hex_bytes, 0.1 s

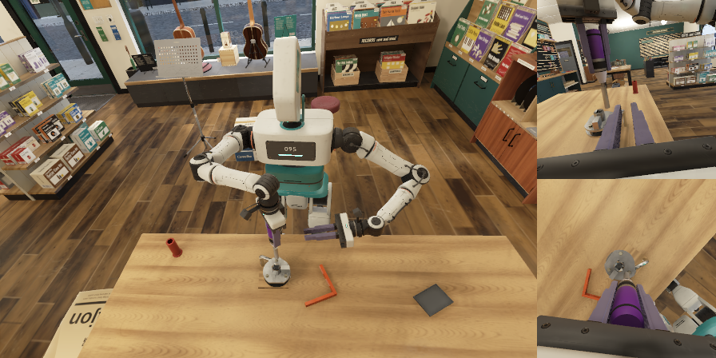R -59 771 524, 0 100 -1, -43 1 90, 37. L 67 851 588, -99 12 1, 1 -2 100, 19. Base. Camera 1038, -7 67 74, 99 10 0

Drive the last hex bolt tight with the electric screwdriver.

80281884A800800800C9E800800800800800800D93800800800
